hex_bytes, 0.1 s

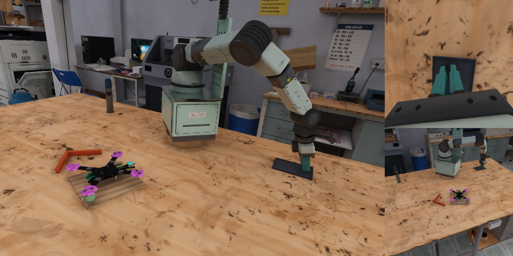R 475 436 765, 29 96 8, -25 15 -96, 10. Camera 1220, 3 37 93, 100 -7 0

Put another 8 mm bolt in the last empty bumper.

80680580B800800800E4B
